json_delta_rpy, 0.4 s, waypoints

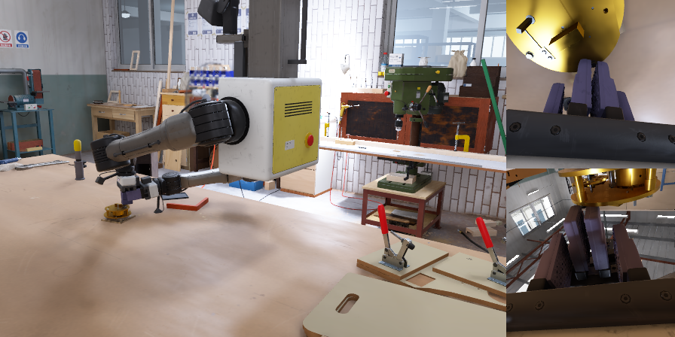R 614 51 83, 45 88 -14, -89 45 0, 46. L 617 58 57, 0 1 -100, 89 -45 0, 5. Base. Camera -716 1106 557, 56 -80 -22, -81 -58 1

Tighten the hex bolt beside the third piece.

{"right": {"position": {"x": -0.4, "y": -1.0, "z": -0.4}, "rotation": {"roll": 0.1, "pitch": 0.3, "yaw": 0.0}, "grip": 0.06}, "left": {"position": {"x": -1.1, "y": 1.2, "z": -15.9}, "rotation": {"roll": -0.5, "pitch": 0.1, "yaw": -0.2}, "grip": 0.00}}
